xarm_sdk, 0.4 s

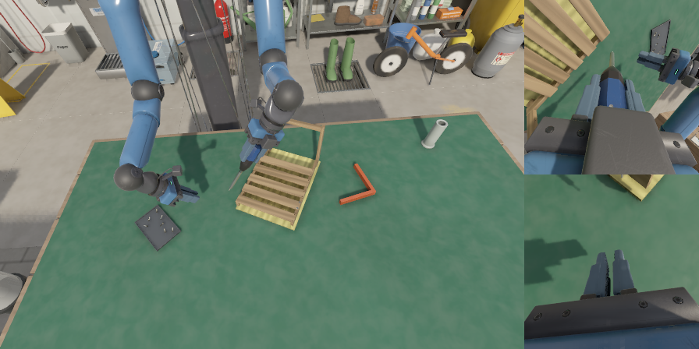R 499 -216 67, 0 57 -82, 99 11 8, 11. L 519 -5 207, -2 -54 -84, -1 -84 54, 34. Base. Camera 1006 -95 802, -56 14 -81, 33 94 -6
right.set_servo_cartesian([498.6, -215.8, 67.1, 174.7, -34.1, 99.5])
right.set_gripper_position(101)
left.set_servo_cartesian([518.9, -5.4, 207.2, 147.6, 0.5, -0.9])
left.set_gripper_position(304)
base.move(0.0, 0.0, 0.0)

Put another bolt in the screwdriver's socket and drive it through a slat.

right.set_servo_cartesian([520.8, -311.9, 66.0, 176.2, -9.3, 113.7])
left.set_servo_cartesian([594.1, 33.5, 246.8, 164.6, 0.2, -2.3])
left.set_gripper_position(217)
base.move(-0.1, -0.1, 0.0)
